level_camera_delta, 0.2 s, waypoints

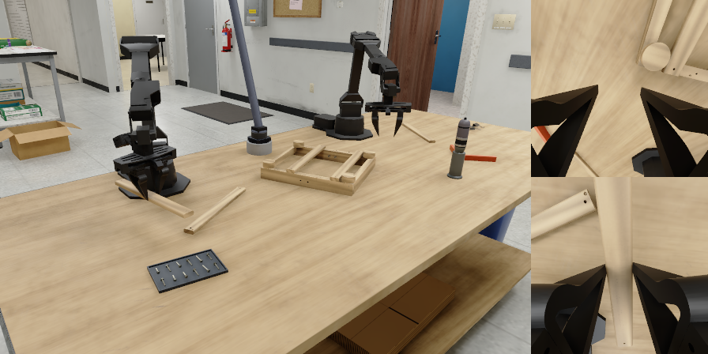R -282 415 919, 0 100 0, -66 0 -75, 28. L 423 391 1381, 7 100 2, -95 6 31, 49. Camera 512, 0 37 93, 100 0 0

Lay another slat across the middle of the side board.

R590480530500465500490 L570500560503491497504
